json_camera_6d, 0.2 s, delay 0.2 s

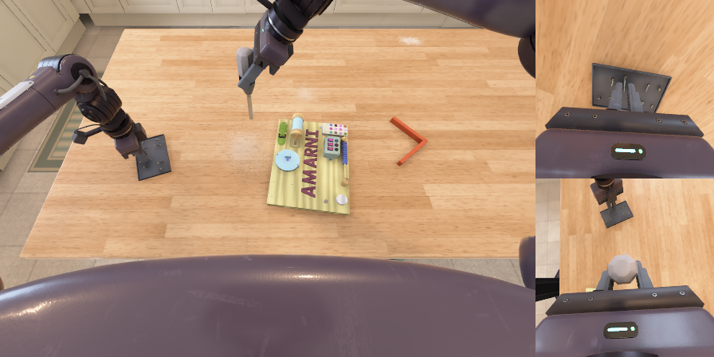R -51 -225 529, -58 38 72, 0 -88 47, 34. L -374 -68 719, 0 47 88, -42 -80 43, 9. Base. Head 0 62. Camera 636, 0 -46 -89
{"right": {"position": [-0.051, -0.225, 0.529], "rotation": [-0.813, -0.270, -0.516, -0.002, -0.885, 0.466], "gripper": 0.034}, "left": {"position": [-0.374, -0.068, 0.719], "rotation": [-0.909, 0.367, -0.198, -0.417, -0.803, 0.426], "gripper": 0.009}, "base": [0.000, 0.000, 0.000], "head": [-0.001, 1.082]}

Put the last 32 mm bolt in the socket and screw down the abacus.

{"right": {"position": [-0.051, -0.225, 0.528], "rotation": [-0.812, -0.270, -0.517, -0.002, -0.885, 0.465], "gripper": 0.000}, "left": {"position": [-0.377, -0.060, 0.729], "rotation": [-0.917, 0.352, -0.187, -0.399, -0.812, 0.427], "gripper": 0.010}, "base": [0.000, 0.000, 0.000], "head": [0.000, 1.080]}
